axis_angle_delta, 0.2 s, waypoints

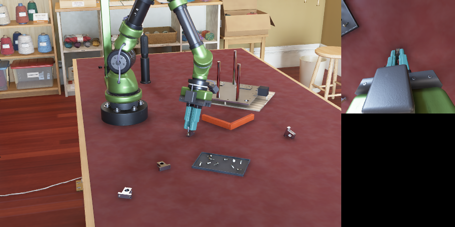R 190 -215 34, -25 -24 -94, -69 73 0, 11. Camera -162 -1522 617, 20 91 -37, 98 -22 -1

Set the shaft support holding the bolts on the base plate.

position: 0.0 0.0 0.2; rotation: 0.22 -0.86 0.47 0.1; gripper: 0.6
